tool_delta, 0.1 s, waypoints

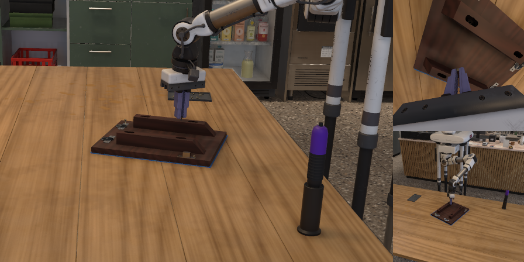R -19 507 1690, -4 100 6, -86 0 -51, 6. Base. Camera 591, 1 31 95, 100 -5 0

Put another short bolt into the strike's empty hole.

R518511499499506490494 B500500500
